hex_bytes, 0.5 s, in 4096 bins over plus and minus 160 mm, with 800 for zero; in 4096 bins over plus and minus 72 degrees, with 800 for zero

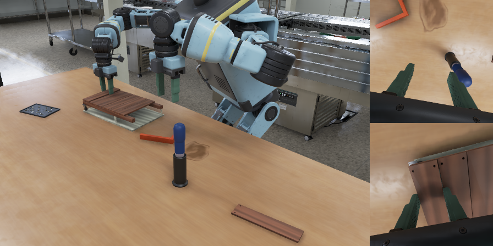R -358 549 1457, 1 100 1, 78 0 -63, 42. L -52 367 935, 0 100 0, 63 0 -78, 60. Base. Camera 619, 0 44 90, 100 0 0

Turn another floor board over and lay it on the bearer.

8007FF7F88008008007B2800800800800800800742800800800
